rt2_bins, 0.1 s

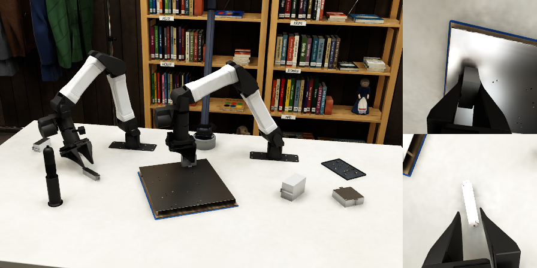R 330 -394 49, 29 42 -86, 82 -57 -1, 36. L 245 -15 57, 0 0 -100, 90 43 0, 24. Camera 1689 208 791, -91 -12 -40, -14 99 2

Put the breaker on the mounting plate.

0 128 128 128 128 128 128 132 128 128 127 128 128 128 209
